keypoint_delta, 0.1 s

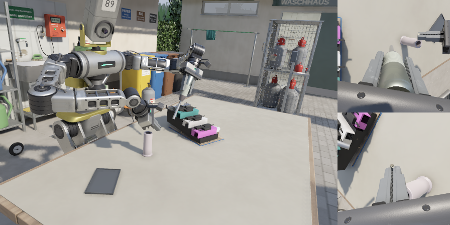R -23 385 925, 48 74 48, 7 51 -86, 2. L 99 245 1073, -22 86 -46, -78 -44 -44, 34. Base. Camera 526, 2 32 95, 100 -7 0

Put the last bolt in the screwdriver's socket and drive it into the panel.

R510510519505493503511486510 L500499501507505504492496495 B500500500
